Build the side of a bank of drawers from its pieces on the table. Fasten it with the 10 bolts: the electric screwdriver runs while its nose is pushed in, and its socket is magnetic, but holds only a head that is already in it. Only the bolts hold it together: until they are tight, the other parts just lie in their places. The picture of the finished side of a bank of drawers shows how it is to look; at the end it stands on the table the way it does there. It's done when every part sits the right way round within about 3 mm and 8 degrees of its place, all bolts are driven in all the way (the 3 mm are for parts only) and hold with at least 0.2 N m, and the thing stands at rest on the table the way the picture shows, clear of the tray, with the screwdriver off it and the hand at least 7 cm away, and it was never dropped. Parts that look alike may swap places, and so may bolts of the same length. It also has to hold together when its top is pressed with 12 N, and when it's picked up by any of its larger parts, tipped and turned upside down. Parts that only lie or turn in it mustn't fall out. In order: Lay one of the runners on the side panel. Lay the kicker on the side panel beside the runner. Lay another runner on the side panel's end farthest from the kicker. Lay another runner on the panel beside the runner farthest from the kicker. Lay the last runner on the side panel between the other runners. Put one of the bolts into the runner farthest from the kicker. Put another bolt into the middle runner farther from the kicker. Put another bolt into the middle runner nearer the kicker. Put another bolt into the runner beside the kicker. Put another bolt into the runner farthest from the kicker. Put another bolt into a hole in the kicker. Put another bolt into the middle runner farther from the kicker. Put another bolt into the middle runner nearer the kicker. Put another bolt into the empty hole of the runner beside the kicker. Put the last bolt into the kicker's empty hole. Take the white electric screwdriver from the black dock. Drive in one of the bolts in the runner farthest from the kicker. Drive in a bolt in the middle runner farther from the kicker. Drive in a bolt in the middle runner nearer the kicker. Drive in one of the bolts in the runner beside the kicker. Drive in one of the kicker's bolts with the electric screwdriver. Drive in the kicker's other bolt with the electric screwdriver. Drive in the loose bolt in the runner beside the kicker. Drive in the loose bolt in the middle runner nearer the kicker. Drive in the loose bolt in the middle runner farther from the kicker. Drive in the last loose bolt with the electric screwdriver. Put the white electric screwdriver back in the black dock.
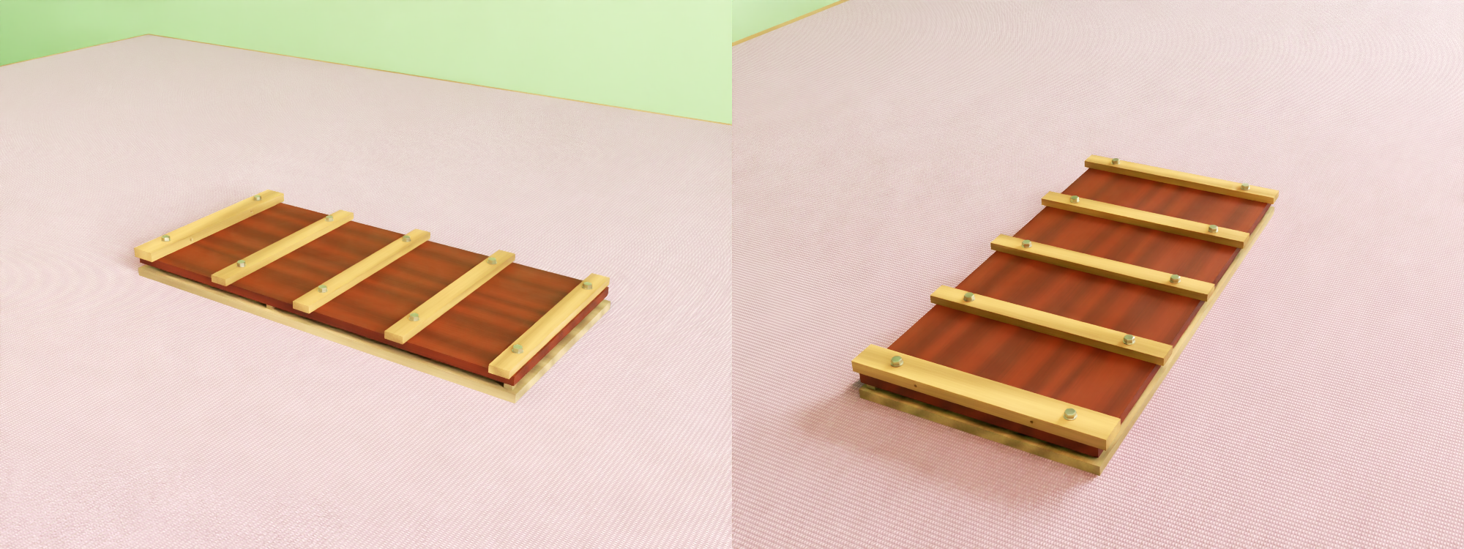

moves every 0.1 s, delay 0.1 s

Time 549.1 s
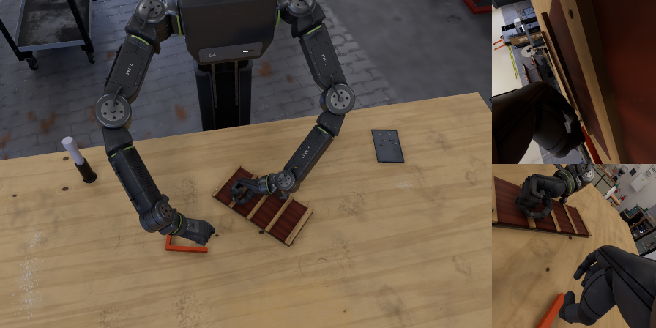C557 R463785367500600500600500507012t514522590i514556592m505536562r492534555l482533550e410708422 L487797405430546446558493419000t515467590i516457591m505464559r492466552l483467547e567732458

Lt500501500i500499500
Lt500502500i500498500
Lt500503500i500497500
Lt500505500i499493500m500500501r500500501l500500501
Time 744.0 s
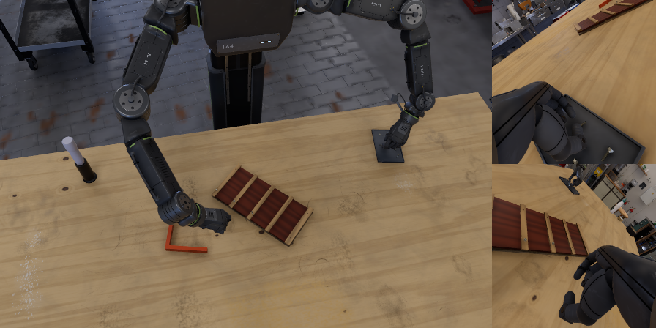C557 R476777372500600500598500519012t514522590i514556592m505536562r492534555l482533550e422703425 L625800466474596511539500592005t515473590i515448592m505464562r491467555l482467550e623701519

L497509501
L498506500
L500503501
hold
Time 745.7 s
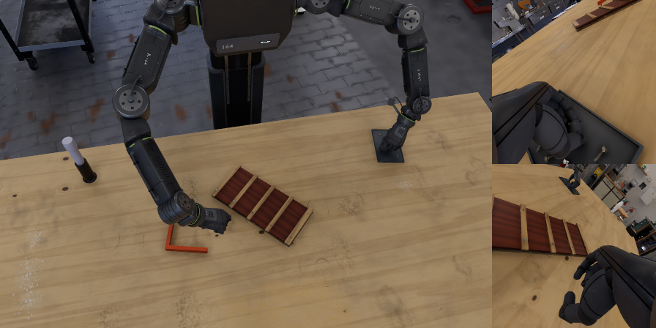C557 R476777373500600500598500519012t514522590i514556592m505536562r492534555l482533550e422703425 L625804466474596511539500592000t515468589i516457591m505464561r491467554l482467549e622704518

Lm500500497r500500498l500500498
Lr500499498
Ll500499498
Lm500499499
Lr500499499
hold
L499499501
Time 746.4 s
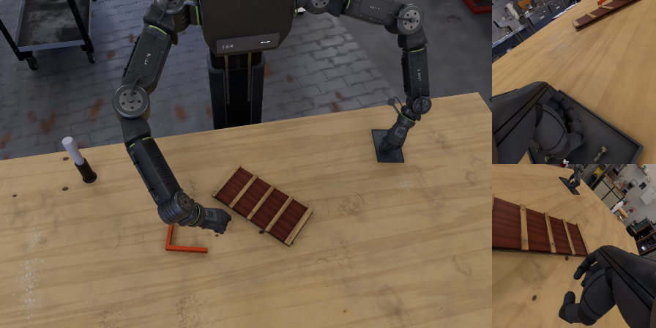C557 R476777373500600500598500519012t514522590i514556592m505536562r492534555l482533550e422703425 L625804466474596511539500592000t515468589i516457591m505463557r491465550l482466545e622704518

L499497501
L499493501t500498500
L499488500
L499485500t500497499i500502499
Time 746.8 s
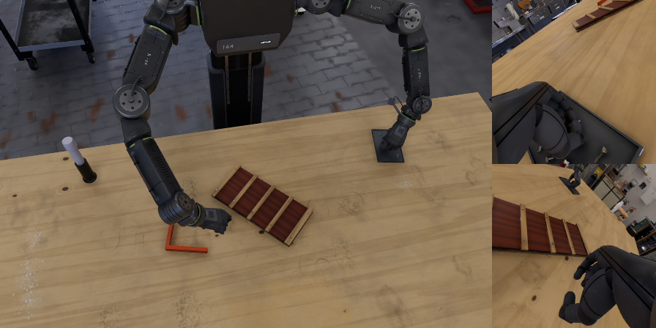C557 R476777372500600500598500519012t514522590i514556592m505536562r492534555l482533550e422703425 L625803466474596511539500592000t515468590i516457591m505463557r491465550l482466545e622703518

L498484500
L499485501
L499488501
L499492501
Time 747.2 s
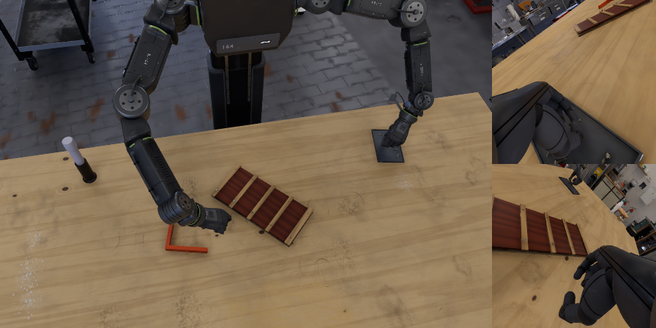C557 R476777373500600500598500519012t514522590i514556592m505536562r492534555l482533550e422703425 L624798466474596511539500592000t515468590i516457591m505463557r491465550l482466545e623699520

hold
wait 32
Lt500498499
L498497500499500500500
L497493499t500499500l500500501
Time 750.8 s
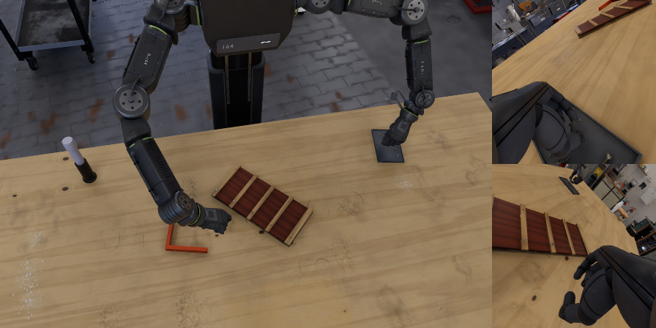C557 R476777373500600500598500519012t514522590i514556592m505536562r492534555l482533550e422703425 L624796466474596511539500592000t515468590i516457591m505463557r491465550l482466545e623697520

L493490496497502499500m500500501r500500501
L490489492495504498500
L484491487492507497500i500501499r500501501
L480494483491509496500m500500501l500501501
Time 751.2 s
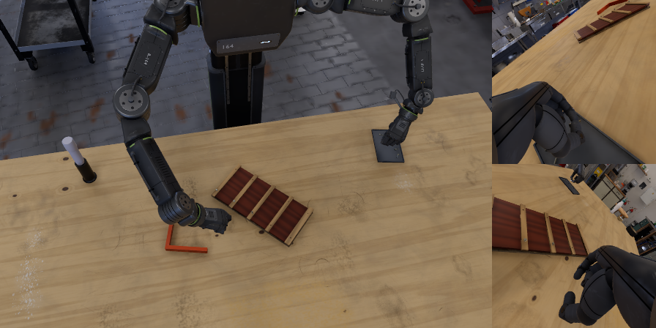C557 R476777373500600500598500519012t514522590i514556592m505536562r492534555l482533550e422703425 L622793464476597508542503591000t515468590i516457591m505463557r492465551l482466546e624695521

L477496481489510495500
L475497480488511495500r500500501
L474497479487511495500m500500501
L473497479488511495500
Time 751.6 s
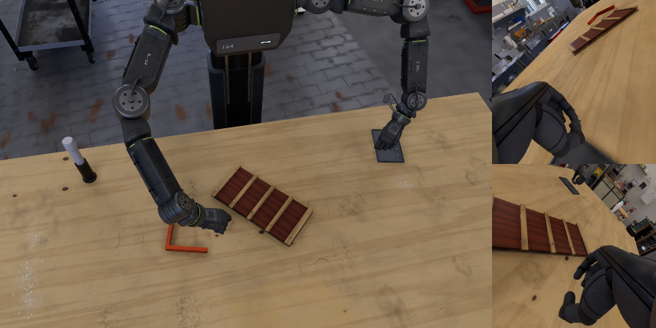C557 R476777373500600500598500519012t514522590i514556592m505536562r492534555l482533550e422703425 L614792456482598497554512584000t515467590i516456591m505463558r492466552l482467547e624695521

L474497479488511495500
L475498480488511495500
L476498480487511495500
L476498480487511495500
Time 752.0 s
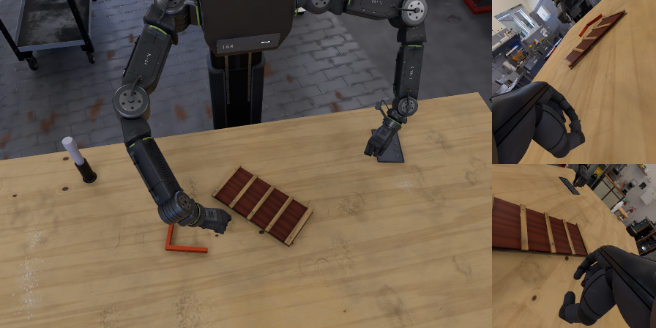C557 R476777373500600500598500519012t514522590i514556592m505536562r492534555l482533550e422703425 L605792448487598485565520573000t515467590i516456591m505463559r492466552l482467547e623698519

L475498480487511495500
L474497479488511495500
L474497480488511495500
L475498480488511495500e496511488
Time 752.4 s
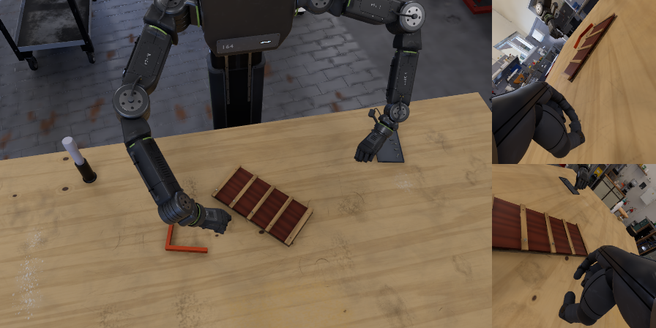C557 R476777373500600500598500519012t514522590i514556592m505536562r492534555l482533550e422703425 L597791440490595472576526559000t515467590i516456591m505463559r492466552l482467547e622702517

L475499480487511495500
L476498478487512494500
L476498479488512494500i500501500
L476498479488511495500
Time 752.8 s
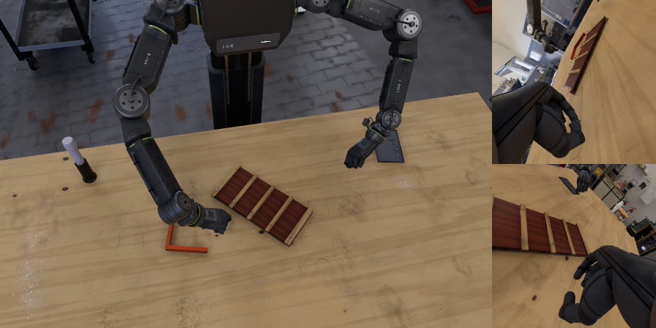C557 R476777373500600500598500519012t514522590i514556592m505536562r492534555l482533550e422703425 L588790432491590458586528543000t515467590i516456591m505463559r492466552l482467547e621707513

L476499480488511495500
L475499480487511495500i500502499
L475499479487511495500
L476499479488511495500
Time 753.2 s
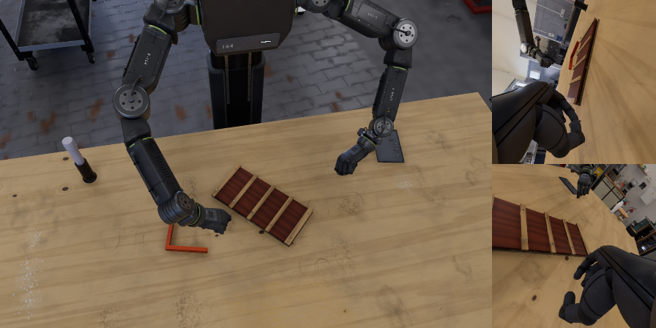C557 R476777373500600500598500519012t514522590i514556592m505536562r492534555l482533550e422703425 L579790424490584446592528527000t515467590i516456592m505463559r492466552l482467547e618712509

L477499479488511495500
L477499478488511494500
L477499478487511494500
L477499478487511495500
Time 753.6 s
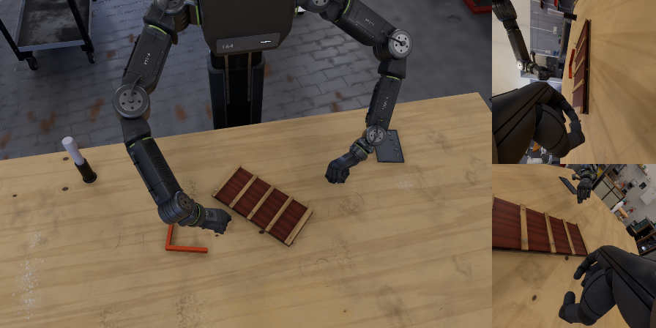C557 R476777372500600500598500519012t514522590i514556592m505536562r492534555l482533550e422703425 L571790415487576436597524509000t515467590i516457592m505463559r492466552l482467547e615718503

L477499479488511495500
L476499480488511495500
L476498479488511494500
L476499479488511495500
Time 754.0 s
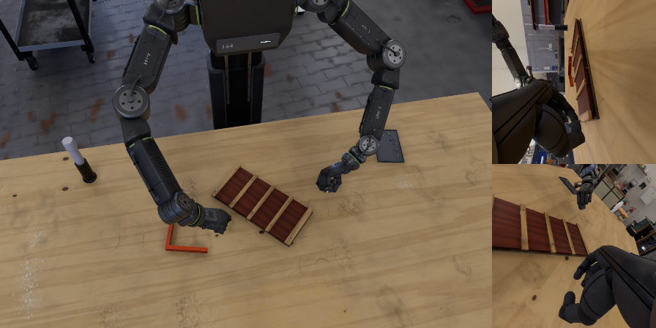C557 R476777372500600500598500519012t514522590i514556592m505536562r492534555l482533550e422703425 L563790407482566427598518492000t515467590i516457592m505463559r492466552l482467547e610723497

L476499478488511494500
L475498478488511495500
L476498478488510495500
L476499479488510495500
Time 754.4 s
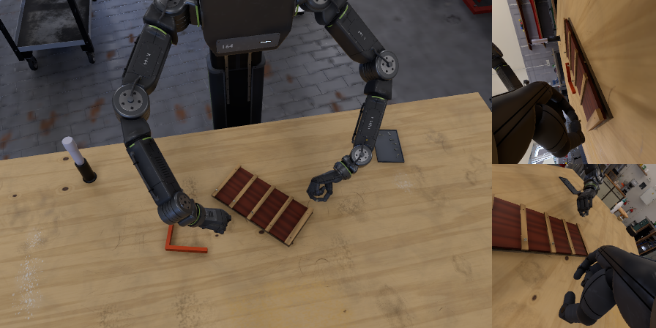C557 R476777372500600500598500519012t514522590i514556592m505536562r492534555l482533550e422703425 L554789399475556421597510476000t515467590i516457592m505463559r492466552l482467547e604727489

L478499480488510495500
L479499481489510495500
L483499485491508496500
L487499489493506496500
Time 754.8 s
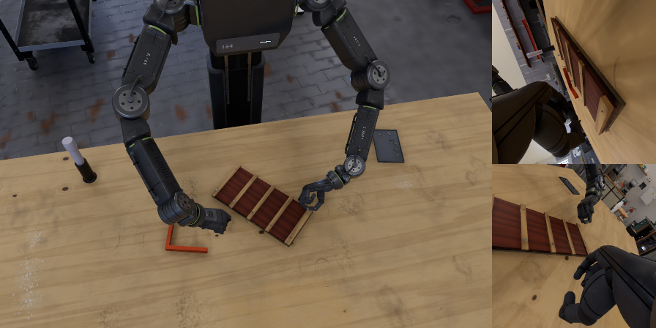C557 R476777372500600500598500519012t514522590i514556592m505536562r492534555l482533550e422703425 L546789391468546417593500463000t515467590i516457592m505463559r492466552l482467547e596731481

L492499494496504498500
L496498498498502499500
hold
hold
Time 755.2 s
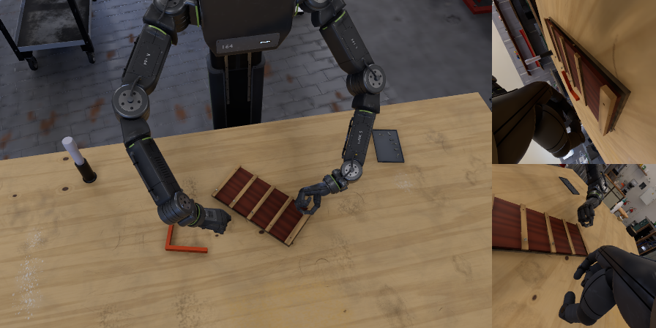C557 R476777372501600500598499519012t514522590i514556592m505536562r492534555l482533550e422703425 L543789389465543417591496459000t515467590i516457592m505463559r492466552l482467547e593731478

hold
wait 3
B500496500
B501484499
B501469499
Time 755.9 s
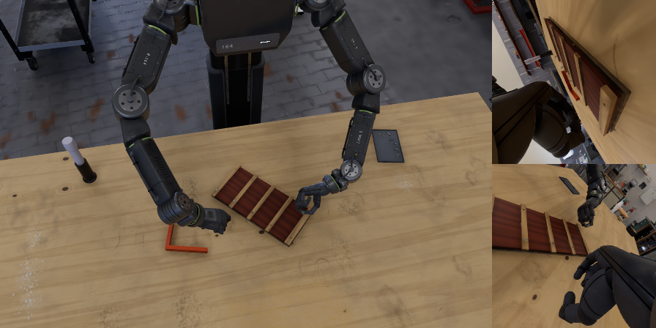C557 R475777372500600500598500519012t514522590i514556592m505536562r492534555l482533550e422703425 L542789389465543417591496459000t515467590i516457592m505463559r492466552l482467547e592731478

B501457498
B501452497
B502456498
B501467499
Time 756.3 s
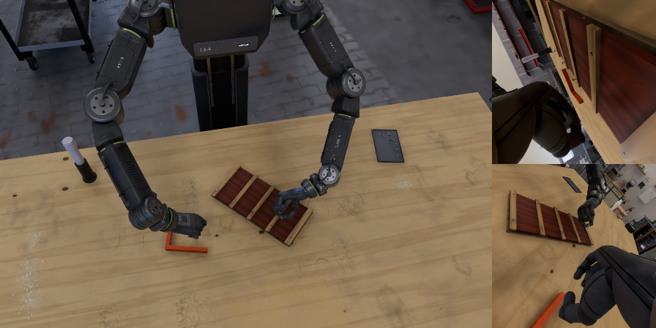C557 R455777368501600500598499518012t514522590i514556592m505536562r492534555l482533550e405703422 L522788384464543417591495459000t515467590i516457592m505463559r492466552l482467547e576731473

B500484499
hold
hold
hold
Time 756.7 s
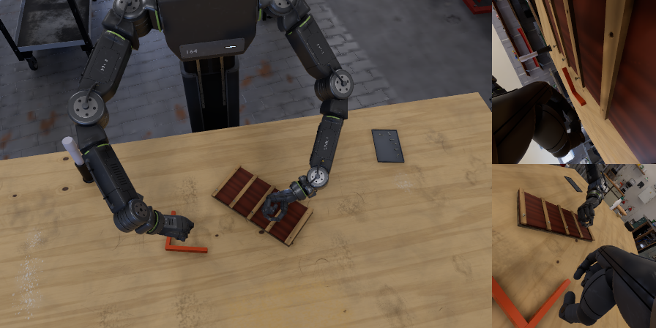C557 R450777367500600500598500518012t514522590i514556592m505536562r492534555l482533550e396703420 L517789383464543417591495459000t515467590i516457592m505463559r492466552l482467547e568731472

hold
L496499500
hold
hold
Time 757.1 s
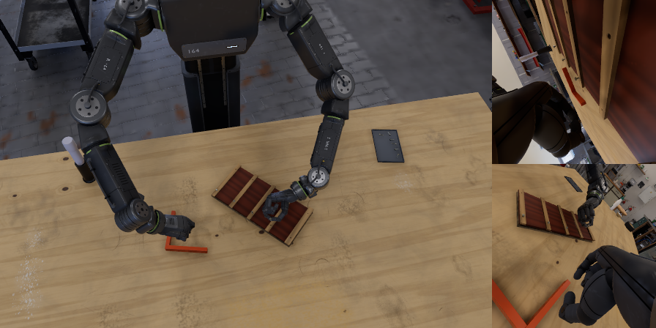C557 R449777367501600500598499518012t514522590i514556592m505536562r492534555l482533550e397703420 L517789383464543417591495459000t515467590i516457592m505463559r492466552l482467547e568731471

hold
hold
hold
hold
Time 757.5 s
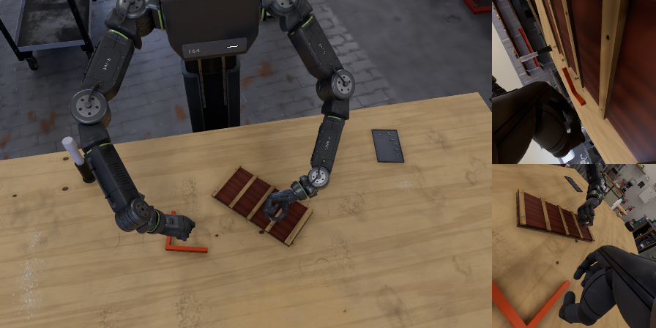C557 R450777367500600500598500518012t514522590i514556592m505536562r492534555l482533550e397703420 L517789383464543417591496459000t515467590i516457592m505463559r492466552l482467547e568731472

hold
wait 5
L500501501
L500503501
L500506501
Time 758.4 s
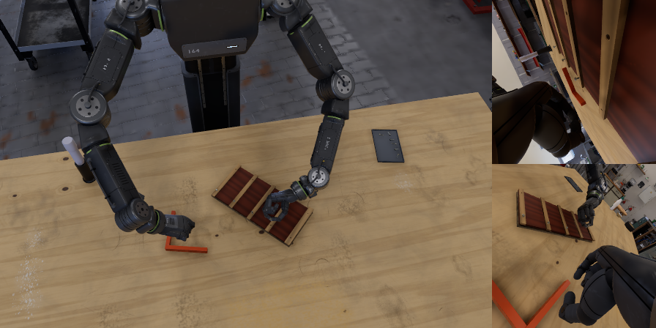C557 R450777367501600500598499518012t514522590i514556592m505536562r492534555l482533550e397703420 L517789383464543417591495459000t515467590i516457592m505463559r492466552l482467547e568731471

L500508500
L500511500
L499512500
L500511501
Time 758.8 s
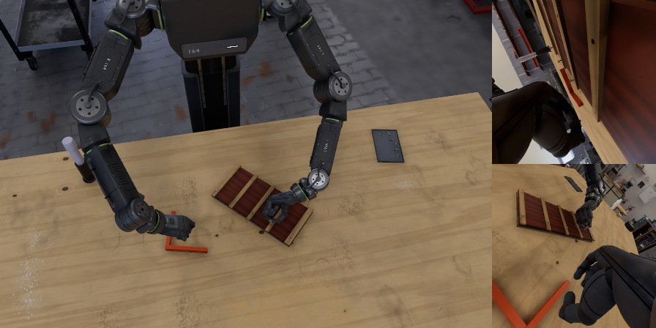C557 R450777367501600500598499518012t514522590i514556592m505536562r492534555l482533550e397703420 L517792383464543417591496458000t515467590i516457592m505463559r492466552l482467547e565733471

L500508501
hold
L500502501
hold
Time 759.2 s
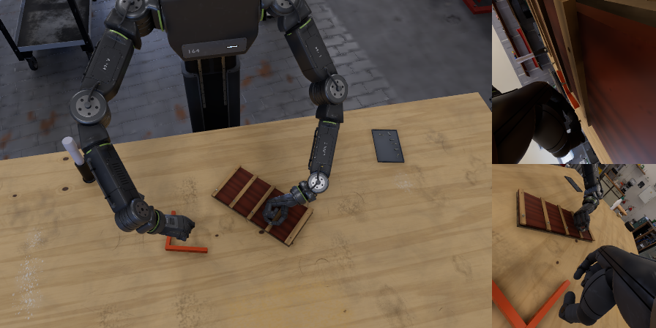C557 R450777367501600500598499518012t514522590i514556592m505536562r492534555l482533550e397703420 L517795382464543417591496458000t515467590i516457592m505463559r492466552l482467547e562734470

hold
hold
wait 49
B499500500
B498501499
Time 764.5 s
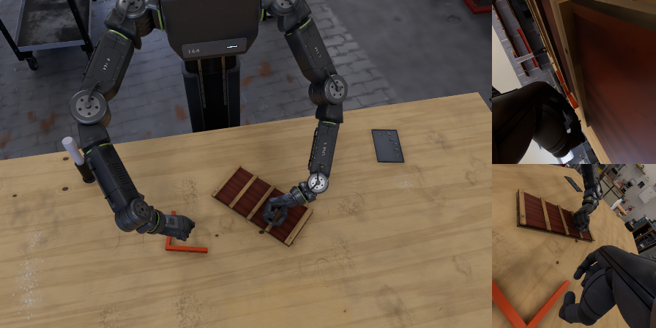C557 R450777367501600500598499518012t514522590i514556592m505536562r492534555l482533550e397703420 L517796382464543417591495459000t515467590i516457592m505463559r492466552l482467547e562734470

hold
hold
hold
hold
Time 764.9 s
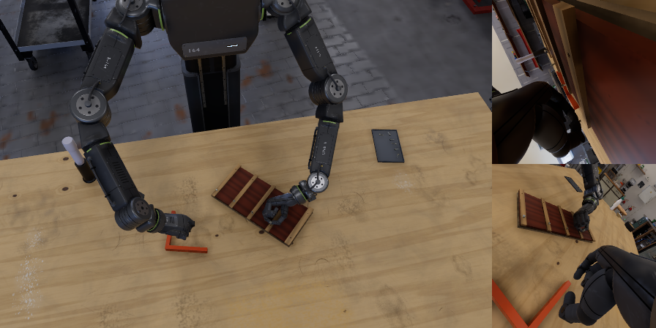C557 R449777368500600500598500518012t514522590i514556592m505536562r492534555l482533550e396703421 L517796383464543417591495458000t515467590i516457592m505463559r492466552l482467547e562734470

hold
hold
hold
hold
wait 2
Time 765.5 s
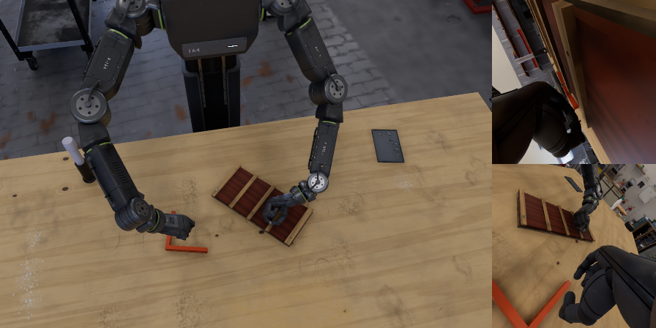C557 R449777368501600500598499518012t514522590i514556592m505536562r492534555l482533550e397703421 L517796383464543417591495458000t515467590i516457592m505463559r492466552l482467547e562734470

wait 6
R500501501 L500501501
R500503501 L500503501e498504498
hold
hold
hold
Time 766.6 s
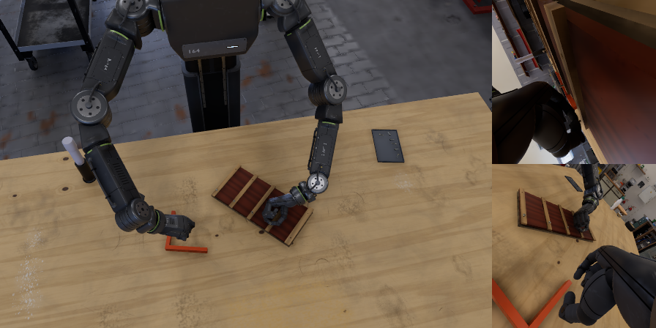C557 R449778368501600500598499518012t514522590i514556592m505536562r492534555l482533550e397704421 L517797383464543417591495458000t515467590i516457592m505463559r492466552l482467547e562735470

R500499502
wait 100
R500500501 L500500501
hold
hold
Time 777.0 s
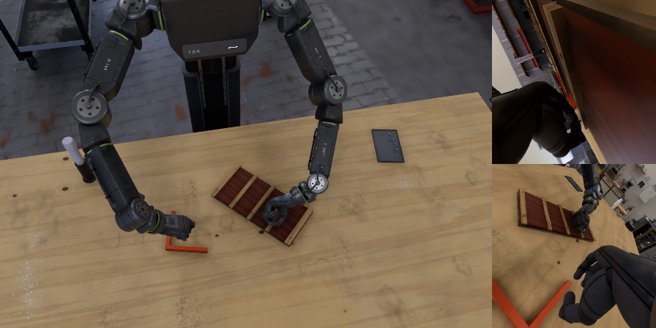C557 R449778368501600500598499518012t514522590i514556592m505536562r492534555l482533550e397704421 L517797383464543417591495458000t515467590i516457592m505463559r492466552l482467547e562735470

hold
R500499502
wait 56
Lt500499499i500501500
Lt500499500
Lt500501500i500499500
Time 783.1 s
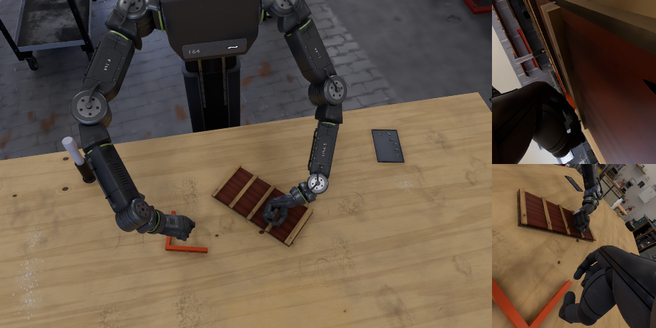C557 R449778368501600500598499518012t514522590i514556592m505536562r492534555l482533550e397704421 L517797383464543417591495458000t515467590i516457592m505463559r492466552l482467547e562735470

hold
Lt500502500i500498500
Lt500506500i499492500m500500501r500500501l500500501
Lt500504500i499493500m500500502r500500502l500500502
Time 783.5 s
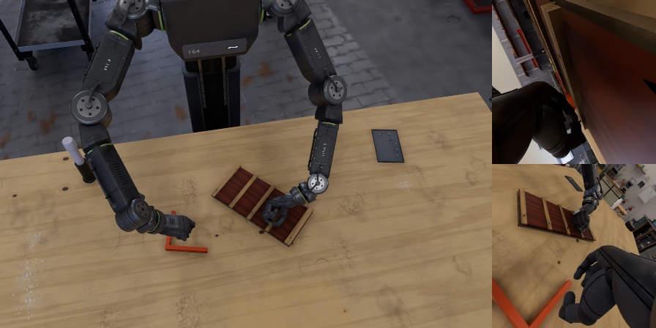C557 R449778368501600500598499518012t514522590i514557592m505536562r492534555l482533550e397704421 L517797383464543417591495458000t515468590i516455592m505463559r492466552l482467547e562735470

Lm500500503
Lr500501502l500500502
hold
Lr500500501
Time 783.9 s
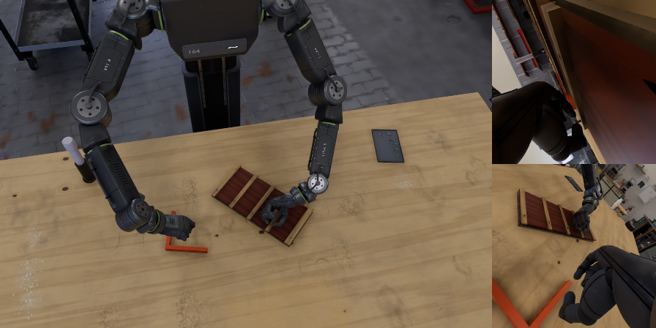C557 R449778368501600500598499518012t514522590i514556592m505536562r492534555l482533550e397704421 L517797383464543417591495458004t515472590i515449592m505463562r492466554l482467549e562735470

hold
hold
hold
hold
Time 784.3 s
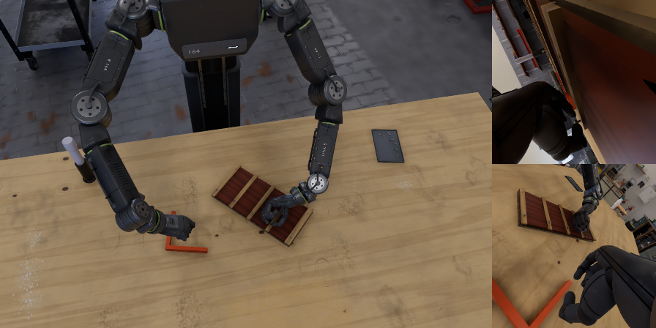C557 R449778368501600500598499518012t514522590i514556592m505536562r492534555l482533550e397704421 L517797383464543417591495458004t515473590i515448592m505463562r492466555l482467550e562735470

hold
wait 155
L499497501
L499493502
L499489503501500499500
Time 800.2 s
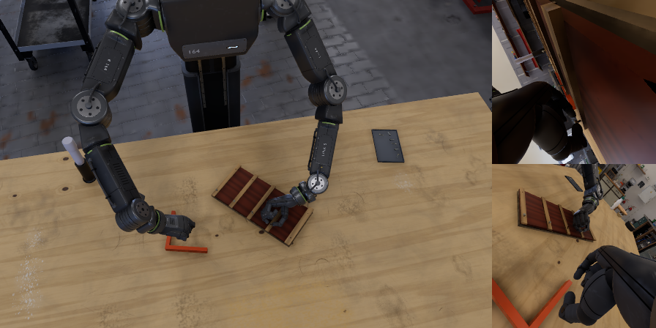C557 R449778368501600500598499518012t514522590i514556592m505536562r492534555l482533550e397704421 L517797383464543417591495458004t515473590i515448592m505463562r492466555l482467550e562735470

L500486505504500498500
L500485510508500497500
L499487515512499496500
L499490520515499494500
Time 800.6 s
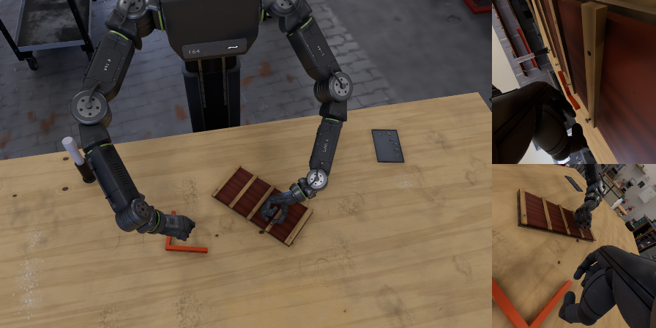C557 R449778368501600500598499518012t514522590i514556592m505536562r492534555l482533550e397704421 L517793384465547419591495458004t515473590i515448592m505463562r492466555l482467550e567732471

L499492523518499493500
L499494525519499493500
L498496526520499493500
L498497526521500492500
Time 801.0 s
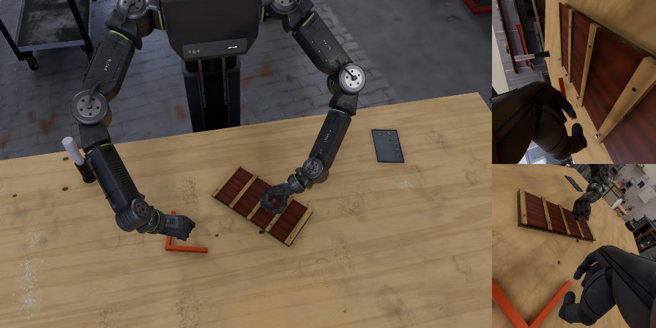C557 R450778368501600500598499518012t514522590i514556592m505536562r492534555l482533550e397704421 L517790392471565430591496459004t515473590i515448592m505463562r492466555l482467550e575723471

L499497526521500492500
L499497527521500492500
L499497528521499492500
L499498528521499492500
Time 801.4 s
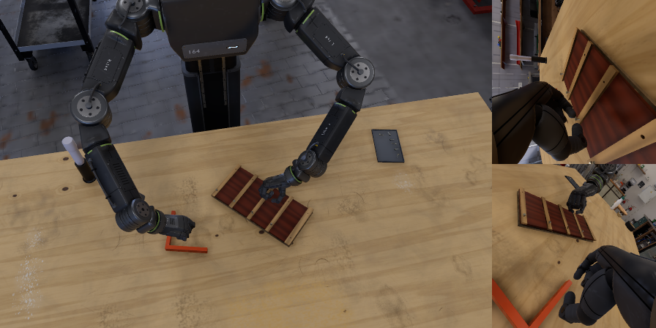C557 R450778368501600500598499518012t514522590i514556592m505536562r492534555l482533550e397704421 L517790402479583448591498460004t515473590i515448592m505463562r492466555l482467550e579714467

L499499527521499492500
L499500528521500492500
L500501529521500492500
L500501530521500491500
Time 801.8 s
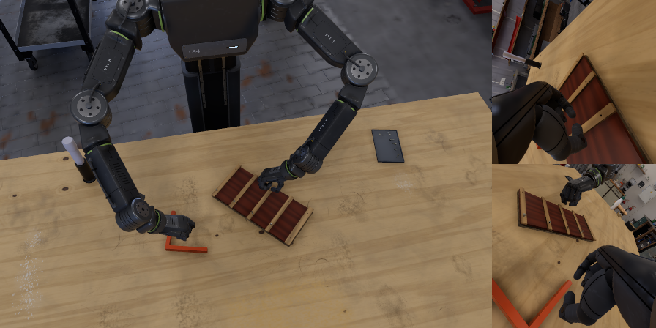C557 R450778368500600500598500518012t514522590i514556592m505536562r492534555l482533550e397704421 L517790412488595471592499461004t515473590i515448592m505463562r492466555l482467550e579707463

L500502530521501491500
L500503531521501491500
L501505532521501492500
L501506531520500492500
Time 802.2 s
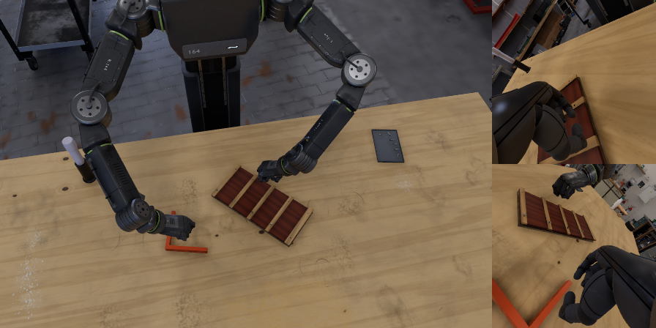C557 R450778368501600500598499518012t514522590i514556592m505536562r492534555l482533550e397704421 L517791424499600496592499460004t515473590i515448592m505463562r492466555l482467550e577705459

L501507530518500492500
L501506527516501493500
L500505523513501495500
L500503516509501497500
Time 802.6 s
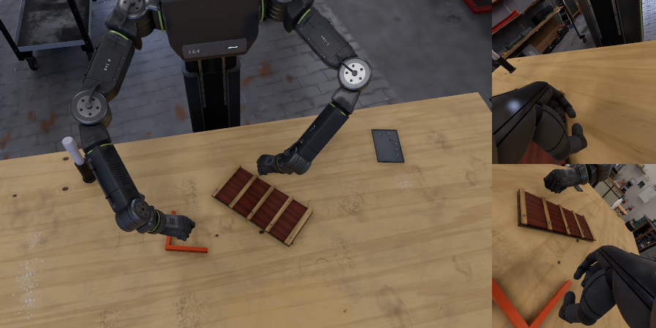C557 R450778368501600500598499518012t514522590i514556592m505536562r492534555l482533550e397704421 L518794435508598518592500460004t515473590i515448592m505463562r492466555l482467550e574706457

L500501509504500498500
hold
hold
hold
